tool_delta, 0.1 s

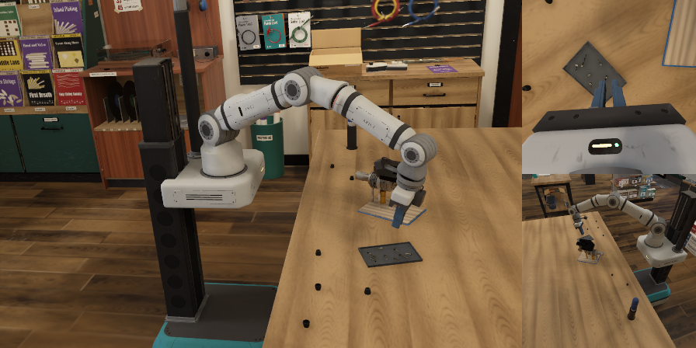R 319 665 1239, -16 97 20, 55 -9 83, 11. Base. Camera 758, -3 38 93, 100 7 0

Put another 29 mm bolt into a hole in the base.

R486481524495482518500
